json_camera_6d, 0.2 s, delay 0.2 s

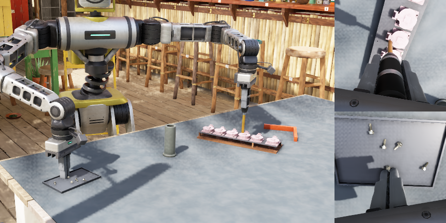R -314 191 1338, -2 96 29, -42 25 -87, 2. L 293 -30 1642, -2 96 29, -39 26 -88, 30. Base. Camera 589, 2 -96 -29
{"right": {"position": [-0.314, 0.191, 1.338], "rotation": [0.905, 0.142, -0.401, -0.425, 0.249, -0.870], "gripper": 0.002}, "left": {"position": [0.293, -0.030, 1.642], "rotation": [0.920, 0.130, -0.371, -0.392, 0.257, -0.883], "gripper": 0.030}, "base": [0.000, 0.000, 0.000]}

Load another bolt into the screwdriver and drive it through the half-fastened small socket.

{"right": {"position": [-0.314, 0.192, 1.339], "rotation": [0.905, 0.145, -0.399, -0.424, 0.250, -0.870], "gripper": 0.000}, "left": {"position": [0.293, -0.026, 1.644], "rotation": [0.920, 0.130, -0.371, -0.393, 0.255, -0.884], "gripper": 0.000}, "base": [0.000, 0.000, 0.000]}
